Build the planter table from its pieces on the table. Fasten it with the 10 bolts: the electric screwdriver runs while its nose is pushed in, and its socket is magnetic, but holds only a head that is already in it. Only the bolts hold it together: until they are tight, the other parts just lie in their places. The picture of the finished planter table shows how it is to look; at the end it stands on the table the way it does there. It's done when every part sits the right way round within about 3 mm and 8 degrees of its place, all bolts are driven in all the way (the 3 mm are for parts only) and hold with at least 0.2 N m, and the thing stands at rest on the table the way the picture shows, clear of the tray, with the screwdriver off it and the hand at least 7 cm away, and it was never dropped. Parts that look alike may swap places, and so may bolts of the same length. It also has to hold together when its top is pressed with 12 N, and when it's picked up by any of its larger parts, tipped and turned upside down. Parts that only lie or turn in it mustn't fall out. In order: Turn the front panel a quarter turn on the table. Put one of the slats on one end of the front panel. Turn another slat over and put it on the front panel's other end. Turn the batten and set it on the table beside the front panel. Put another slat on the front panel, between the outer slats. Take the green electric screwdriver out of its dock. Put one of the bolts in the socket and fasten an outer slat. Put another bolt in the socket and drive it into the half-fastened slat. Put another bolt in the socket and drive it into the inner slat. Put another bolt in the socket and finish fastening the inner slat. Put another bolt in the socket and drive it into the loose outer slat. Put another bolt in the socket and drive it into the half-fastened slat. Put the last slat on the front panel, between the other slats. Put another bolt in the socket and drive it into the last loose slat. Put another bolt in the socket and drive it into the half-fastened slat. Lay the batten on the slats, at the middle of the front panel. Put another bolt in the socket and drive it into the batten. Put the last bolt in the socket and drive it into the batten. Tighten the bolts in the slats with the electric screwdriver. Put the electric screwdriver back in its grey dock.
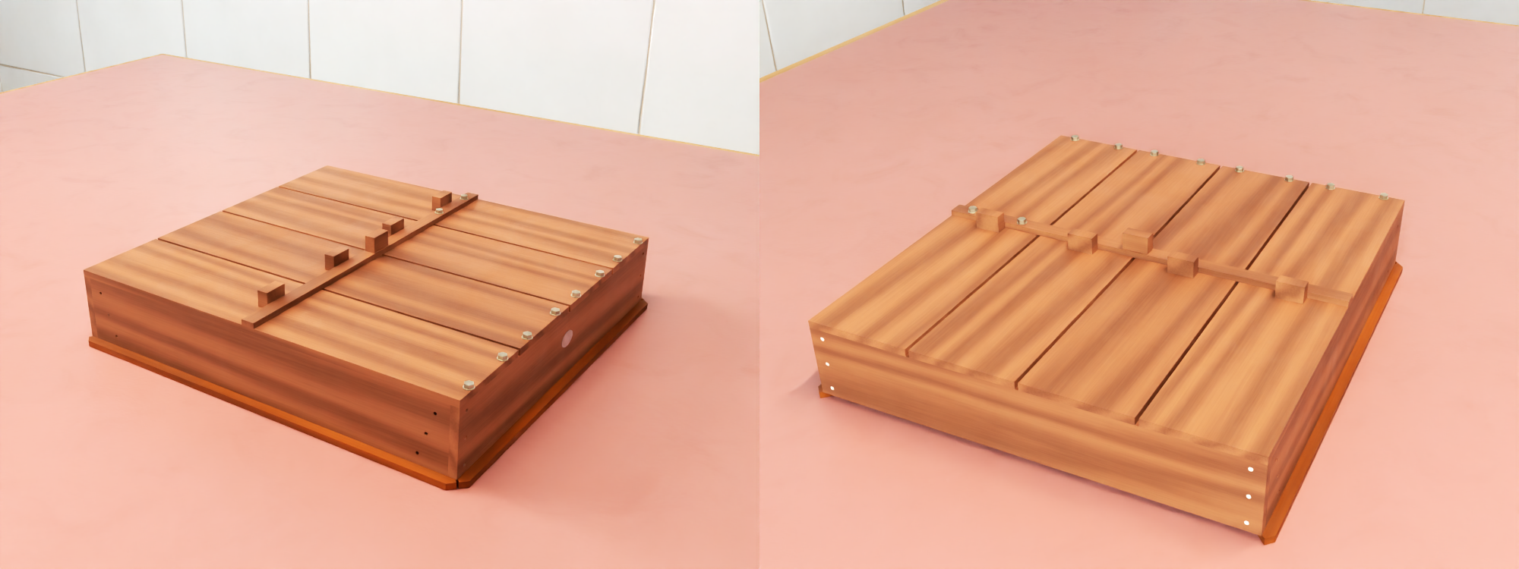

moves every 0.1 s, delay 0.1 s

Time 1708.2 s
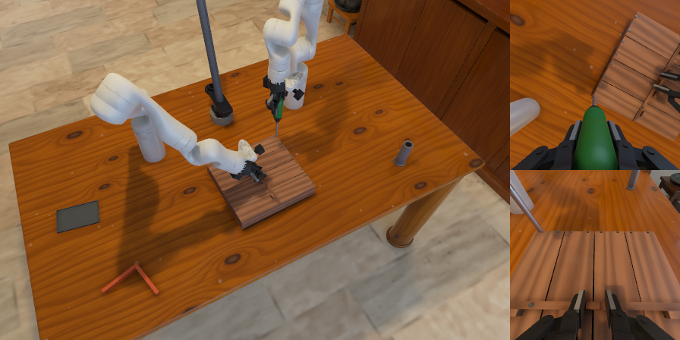C555 R508783447555577532550500413028e419658411 L523748493502600500445501417037e550627553

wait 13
L500500499
hold
L500501500
L499502500
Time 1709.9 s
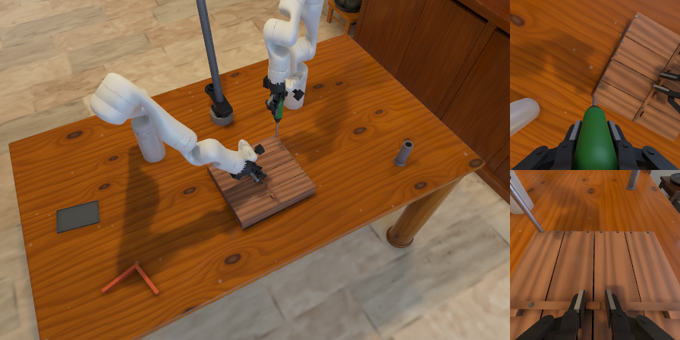C555 R508783447555577532550500413028e419658411 L523748493502600500445501417037e550627553

L499505501
L499511501
hold
L501504502
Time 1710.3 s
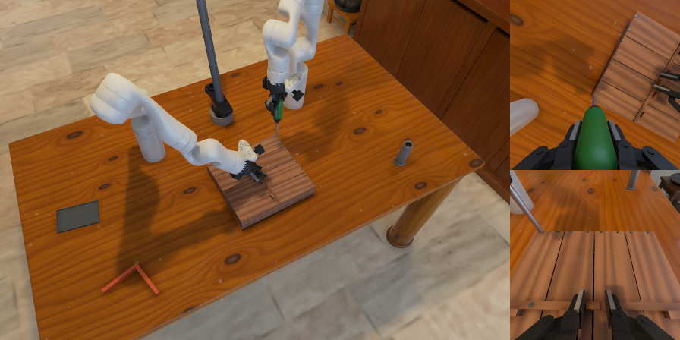C555 R508783447555577532550500413028e419658411 L523749493502600500445501417037e551627552

L503501503
L501499501
L500499501
hold
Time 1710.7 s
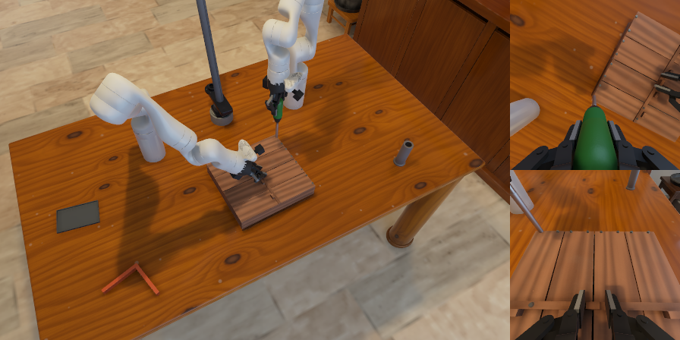C555 R508783447555577532550500413028e419658411 L523749493503600501445502417037e550627552

hold
hold
hold
hold
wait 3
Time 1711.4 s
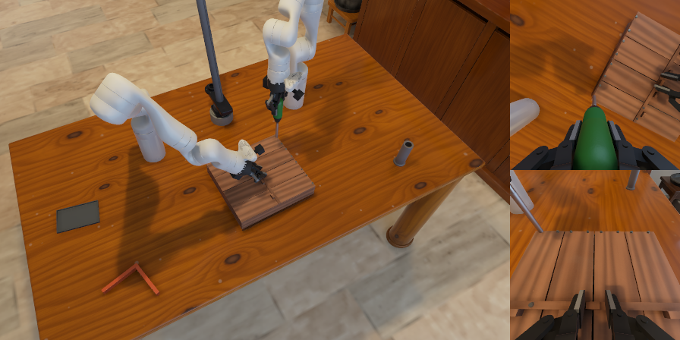C555 R508783447555577532550500413028e419658411 L523749493502600500445501417037e550627553

hold
hold
hold
L500499499
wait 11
L499504500
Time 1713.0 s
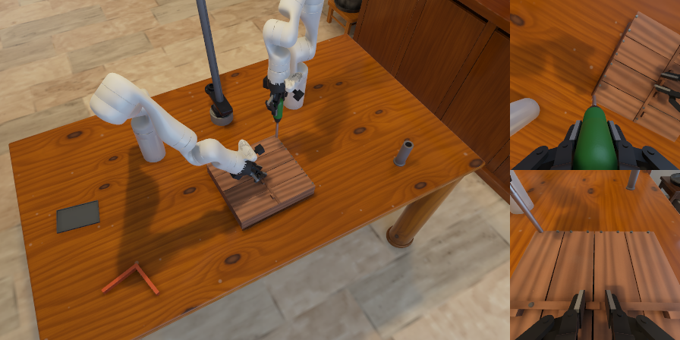C555 R508783447555577532550500413028e419658411 L523749493502600500445502417037e550627553

L499509500
L499507500
L500500500
L500498500
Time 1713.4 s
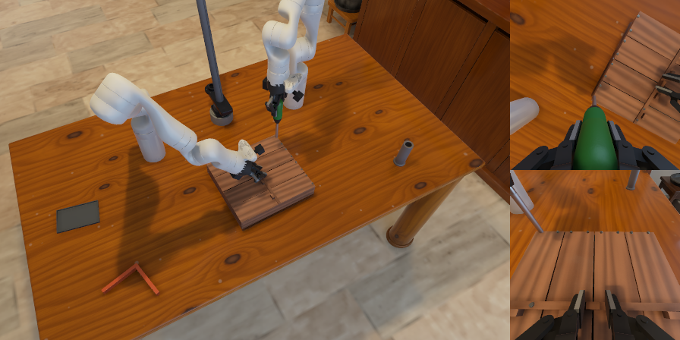C555 R508783447555577532550500413028e419658411 L523750493503600501446502416037e551627551

L500497501
hold
L500498500
hold
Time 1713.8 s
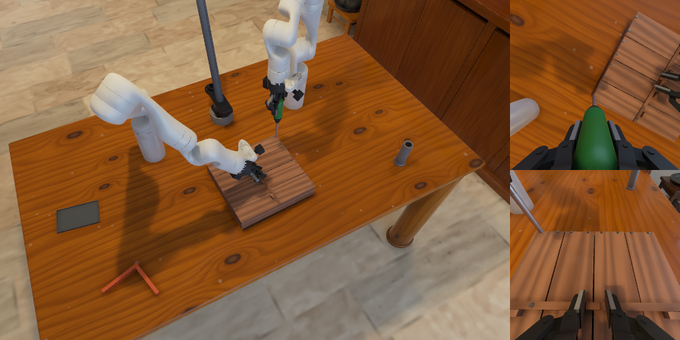C555 R508783447555577532550500413028e419658411 L523749493502600500445502417037e550627553

hold
hold
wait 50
L500502500
L500507500
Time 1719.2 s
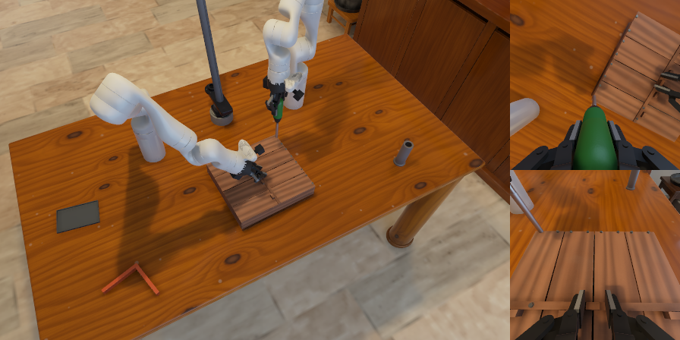C555 R508783447555577532550500413028e419658411 L523749493502600500445502417037e550627553

L500509500
L500503500
L500499501
L500497501
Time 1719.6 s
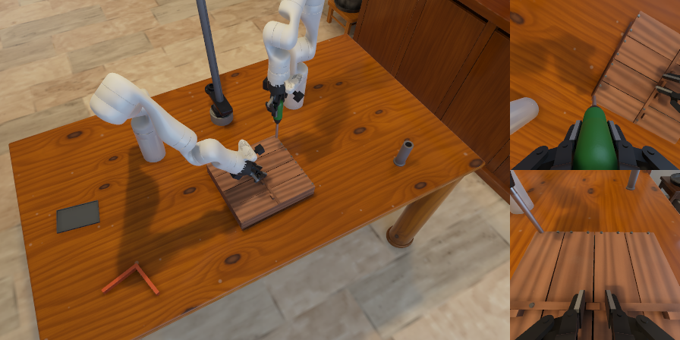C555 R508783447555577532550500413028e419658411 L523750493502600501446502416037e551627551

L500497501
hold
hold
hold
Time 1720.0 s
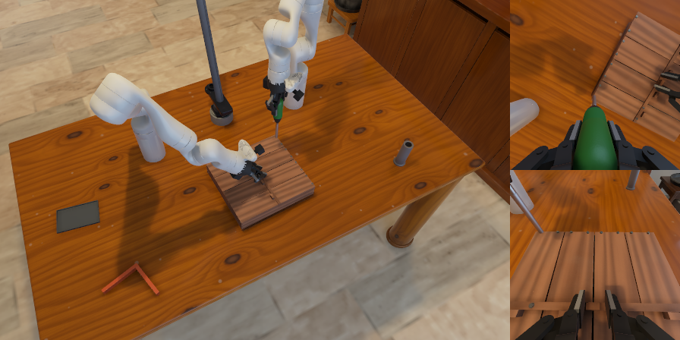C555 R508783447555577532550500413028e419658411 L523749493502600500445501417037e550627553

hold
hold
hold
hold
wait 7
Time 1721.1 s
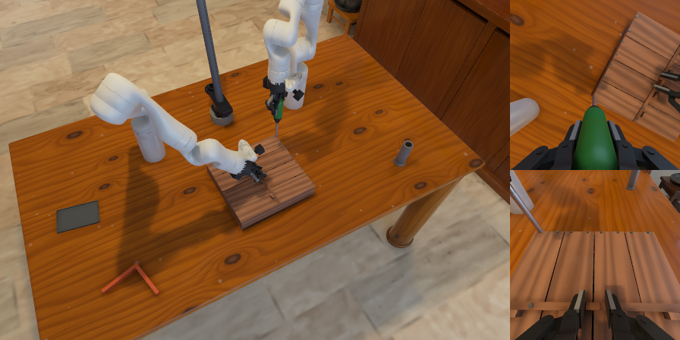C555 R508783447555577532550500413028e419658411 L523749493502600500445501417037e550627553

hold
hold
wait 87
R499500500
R498500501
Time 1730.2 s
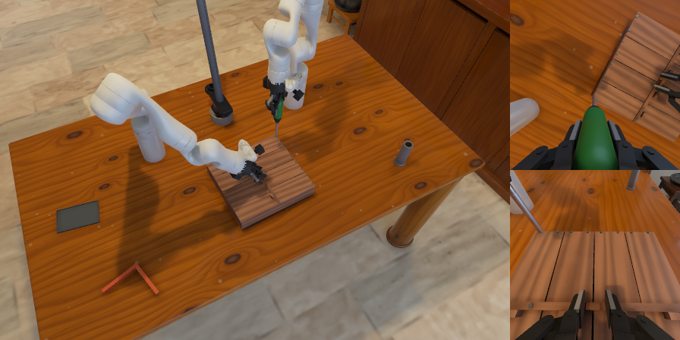C555 R508783447555577532550500413028e419658411 L523749493502600500445501417037e550627553

hold
R499500501
L500498500
L500497499
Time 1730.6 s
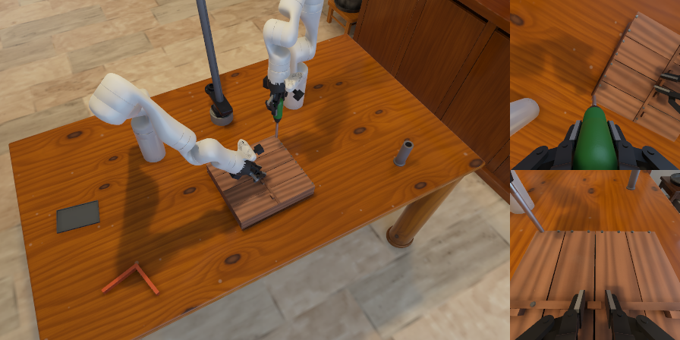C555 R507783447555577532550500413028e418658411 L523749493502600500445501417037e550627553

L500495499
L500493498
L502492496
L505493491
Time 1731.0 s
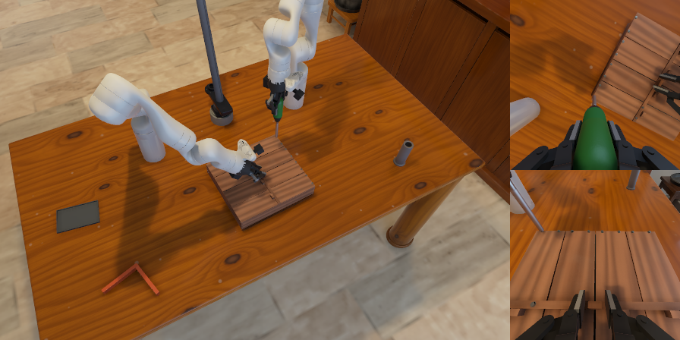C555 R507783447555577532550500413028e418658410 L523747493502600500445501417037e550627553

L509497486
L510500482e510502482
L508501484
L506502489
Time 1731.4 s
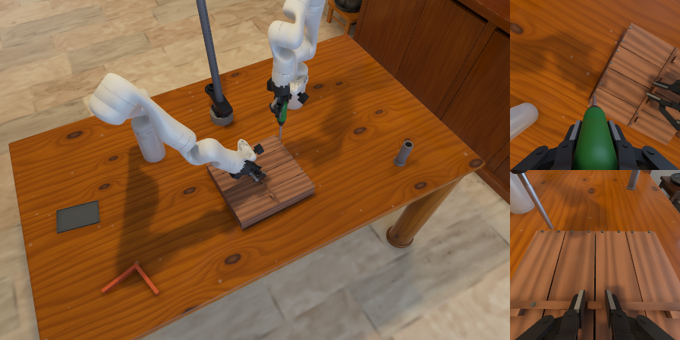C555 R507783447555577532550500413028e418658411 L527746486502600500445501417037e552627549

L503502494
L501502498
hold
hold
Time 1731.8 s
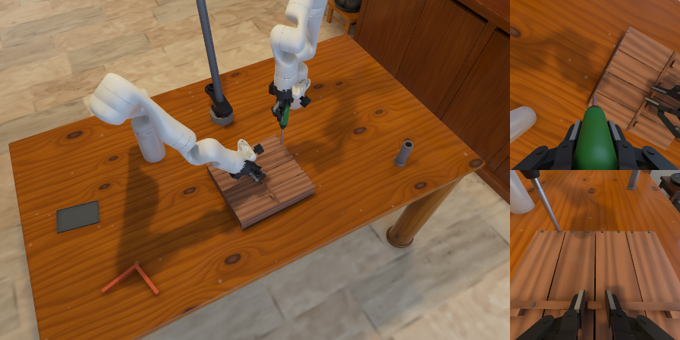C555 R507783447555577532550500413028e418658411 L528748484502600500445502417037e554627546

hold
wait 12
L500499501
hold
L500499501
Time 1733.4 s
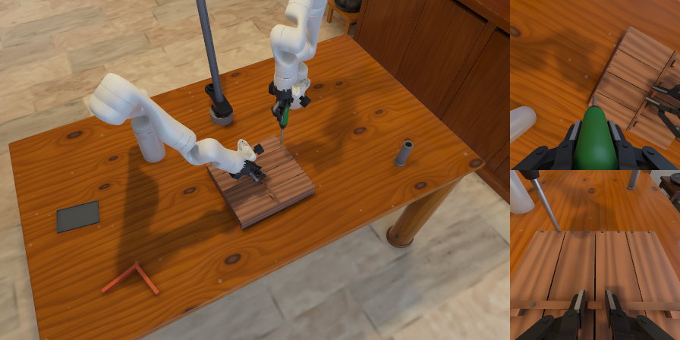C555 R507783447555577532550500413028e418658410 L528748484502600500445501417037e554627546

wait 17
L500500500
L500501500
L500502500
hold
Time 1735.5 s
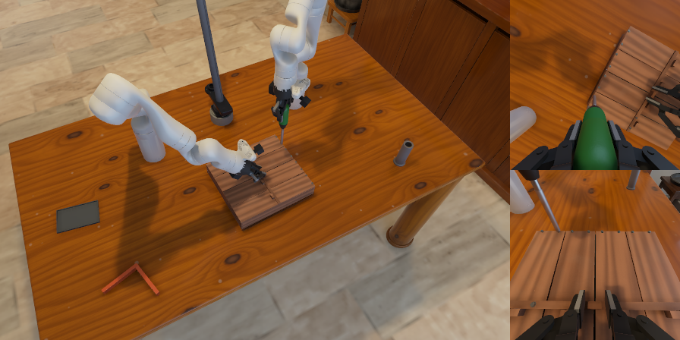C555 R507783447555577532550500413028e418658410 L528748485502600500445501417037e554627546

L500504501
L500510501
L500508501
L500500501
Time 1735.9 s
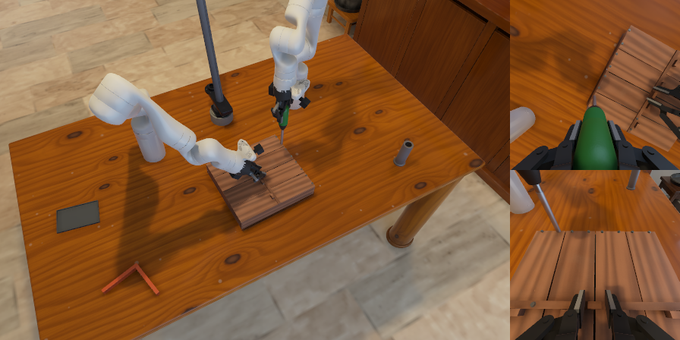C555 R507783447555577532550500413028e418658410 L528750485502600500445501417037e554627545

L500498501
L500497501
L500497500
hold
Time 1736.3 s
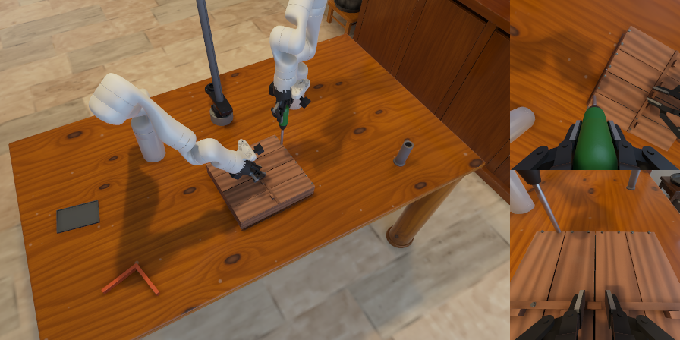C555 R507783447555577532550500413028e418658410 L528749485502600500445501417037e554627546

hold
hold
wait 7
L500502501
L500509501
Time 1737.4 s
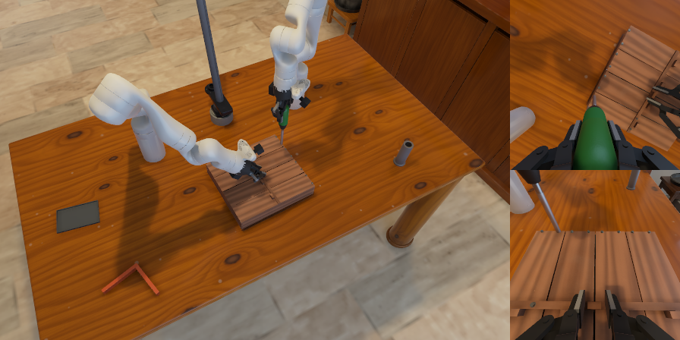C555 R507783447555577532550500413028e418658410 L528749485502600500445501417037e554627546

hold
L500501500
L500498501
L500497501
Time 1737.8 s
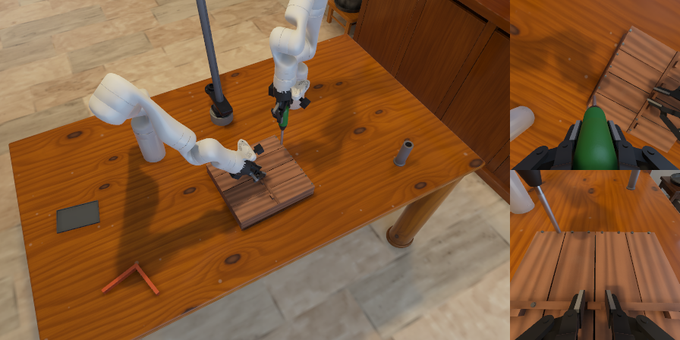C555 R507783447555577532550500413028e418658410 L528749484502600500445501416037e554628545

hold
L500498500
hold
hold
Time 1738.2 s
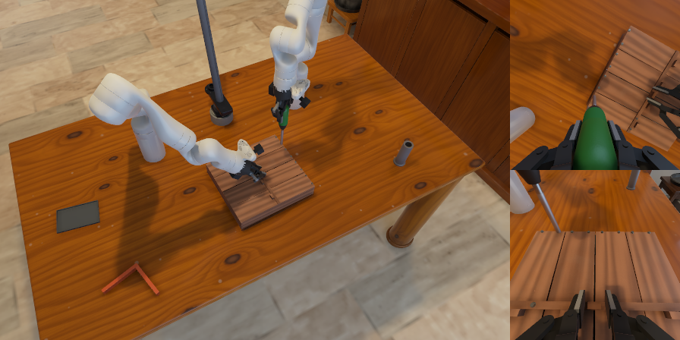C555 R507783447555577532550500413028e418658410 L528749485502600500445501417037e554627546

hold
hold
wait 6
L500499500501500500500
hold
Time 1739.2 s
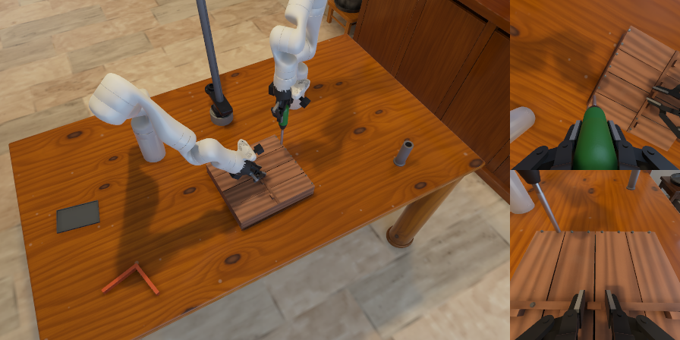C555 R507783447555577532550500413028e418658410 L528749485502600500445501417037e554627546

hold
hold
hold
hold
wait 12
